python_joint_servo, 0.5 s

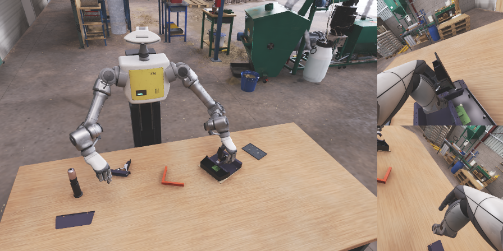R joints 34 31 -1 103 48 -95 -9, 683 -314 968, 1 0 -100, 83 56 1, 24, tips 14 22 134, 16 79 136, 7 47 80, -11 44 71. L joints 17 40 -17 112 21 -81 57, 634 358 865, 8 -16 -98, -92 -38 -1, 20, tips 14 -21 134, 23 -56 135, 6 -58 134, -11 -60 132. Torso joints 730. Base. Camera 1582 -204 1892, -77 26 -58, 30 95 4
right.servo_j([0.602, 0.548, -0.021, 1.798, 0.841, -1.662, -0.151])
right.gripper.move(0.024)
right.move_thumb(0.014, 0.022, 0.134)
right.move_index(0.016, 0.079, 0.136)
right.move_middle(0.007, 0.047, 0.080)
right.move_ring(-0.011, 0.044, 0.071)
left.servo_j([0.291, 0.699, -0.303, 1.961, 0.359, -1.409, 1.004])
left.gripper.move(0.020)
left.move_thumb(0.014, -0.021, 0.134)
left.move_index(0.023, -0.056, 0.135)
left.move_middle(0.006, -0.058, 0.134)
left.move_ring(-0.011, -0.060, 0.132)
torso.move(0.730)
base.move(0.000, 0.000, 0.000)

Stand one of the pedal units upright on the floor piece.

left.servo_j([0.230, 0.716, -0.226, 1.894, 0.321, -1.377, 1.046])
left.gripper.move(0.006)
left.move_thumb(0.024, -0.055, 0.124)
left.move_index(0.020, -0.034, 0.123)
left.move_middle(0.005, -0.047, 0.128)
left.move_ring(-0.011, -0.056, 0.132)
